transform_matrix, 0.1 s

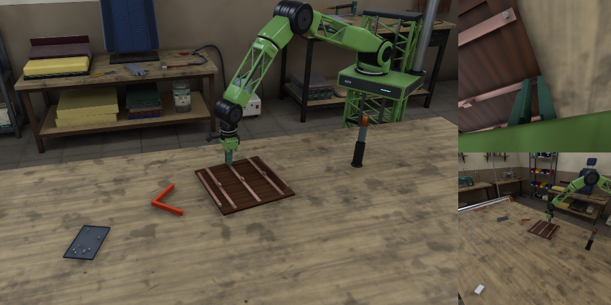R 1026 -173 13, 1 0 -100, -51 -86 0, 13. Base. Camera 2066 751 874, -65 -57 -50, -66 75 -1
matrix: 0.863 -0.505 0.006 1.026 -0.505 -0.863 0.003 -0.173 0.004 -0.005 -1.000 0.013; gripper: 0.013
base: 0.000 0.000 0.000

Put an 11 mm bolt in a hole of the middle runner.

matrix: 0.863 -0.505 0.006 1.026 -0.505 -0.863 0.002 -0.173 0.004 -0.005 -1.000 0.011
